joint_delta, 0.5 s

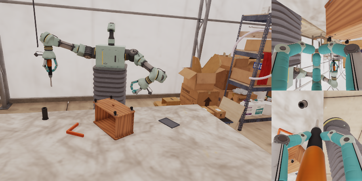R joints 130 63 -120 98 -110 114 11, 455 -412 369, 1 0 -100, -95 30 -1, 22, tips 0 -21 144, 15 8 144, -16 9 144. L joints 53 47 -38 84 -111 125 1, 470 230 248, -25 -72 -65, 93 1 -38, 10, tips 0 13 132, 11 -6 133, -11 -7 133. Torso joints 405. Base. Camera 1846 237 705, -95 1 -31, -1 100 6

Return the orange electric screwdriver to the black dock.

R300441559343499349833485t499526485i468482473m533480471 L499501501502501500501500t500499500i500500499m500500500 B500500500
